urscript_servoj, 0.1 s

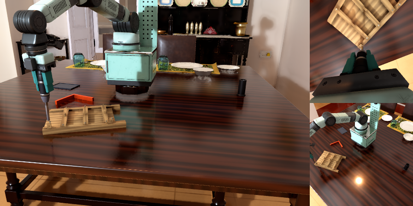R joints 13 65 -2 49 2 72 2, 616 -180 177, -11 3 -99, 28 96 0, 31. Camera 1436 313 429, -94 -12 -33, -13 99 1
servoj([0.2281, 1.1400, -0.0300, 0.8575, 0.0335, 1.2576, 0.0281])
rq_move(170)

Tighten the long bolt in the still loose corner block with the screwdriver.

servoj([0.2276, 1.1236, -0.0302, 0.8981, 0.0335, 1.2350, 0.0275])
rq_move(255)
